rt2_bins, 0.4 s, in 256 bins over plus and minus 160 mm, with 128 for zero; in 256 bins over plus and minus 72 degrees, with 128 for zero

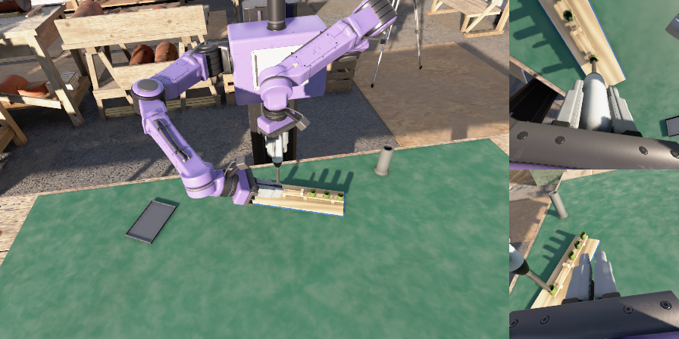R 584 -92 169, -8 90 -43, 100 9 0, 9. L 454 -69 197, -1 1 -100, 50 -86 -1, 32. Base. Camera 1143 -174 779, -73 4 -68, 11 99 -7

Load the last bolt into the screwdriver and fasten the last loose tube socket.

0 128 128 128 128 128 128 229 128 128 122 128 128 128 255 128 128 128
